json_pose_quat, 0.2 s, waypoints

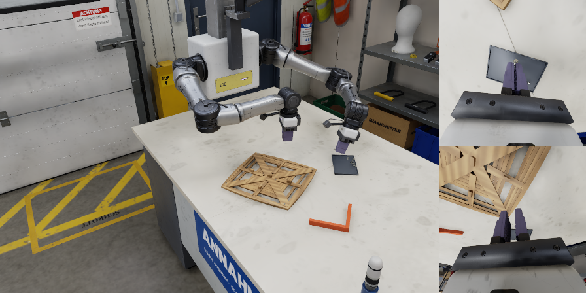R 496 0 153, -1 0 -100, -89 45 1, 13. L 609 196 77, -2 -35 -94, -81 56 -19, 2. Base. Camera 1524 -852 896, -77 40 -51, 49 87 -6
{"right": {"position": [0.496, 0.000, 0.153], "rotation": [0.004, 0.526, -0.851, -0.001], "gripper": 0.013}, "left": {"position": [0.609, 0.196, 0.077], "rotation": [0.088, 0.446, -0.877, 0.153], "gripper": 0.002}, "base": [0.000, 0.000, 0.000]}

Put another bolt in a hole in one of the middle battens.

{"right": {"position": [0.511, 0.029, 0.150], "rotation": [0.002, 0.526, -0.851, -0.001]}, "left": {"position": [0.597, 0.187, 0.084], "rotation": [0.196, 0.478, -0.825, 0.228], "gripper": 0.000}}
